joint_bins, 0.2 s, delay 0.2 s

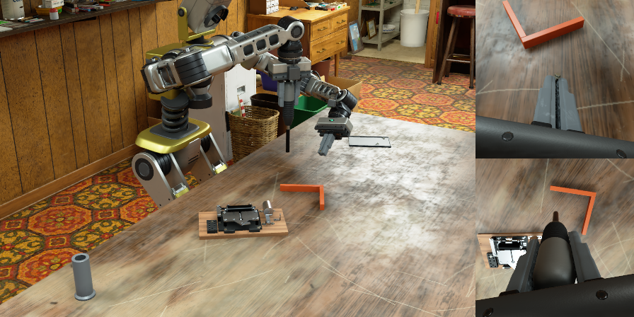R joints 110 34 -87 88 -70 104 -80, 452 -141 299, -4 4 -100, 67 74 0, 32. L joints 48 40 -55 90 -76 63 -74, 471 65 78, 1 -81 -59, -97 13 -19, 2. Torso joints 346. Base. Camera 1278 -1694 853, -50 78 -38, 84 53 -2

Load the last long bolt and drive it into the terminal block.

128 128 128 128 128 128 128 0 117 105 131 119 137 111 127 0 128 128 128 128
